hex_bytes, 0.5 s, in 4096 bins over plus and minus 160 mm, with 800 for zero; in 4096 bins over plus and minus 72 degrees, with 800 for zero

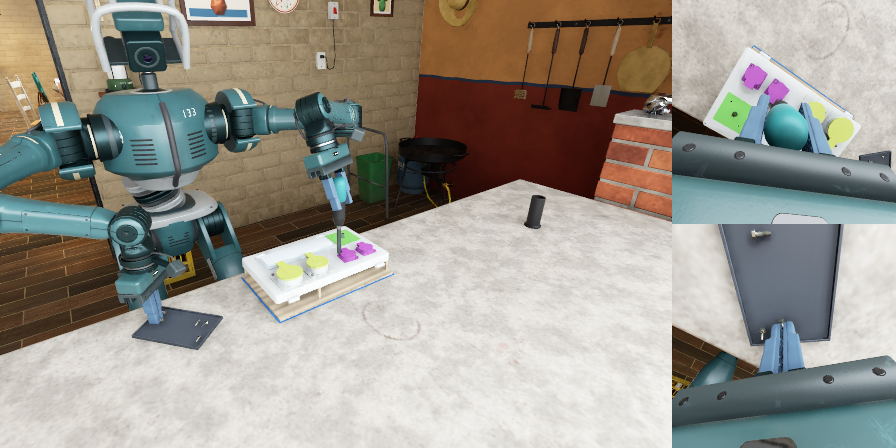R -382 515 640, 0 100 0, -10 0 -100, 2. L 9 330 804, 29 94 -19, -56 0 -83, 34. Base. Camera 530, 0 43 90, 100 1 0

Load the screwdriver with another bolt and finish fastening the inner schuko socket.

800800800800800800FFF800800800800800800FF3800800800
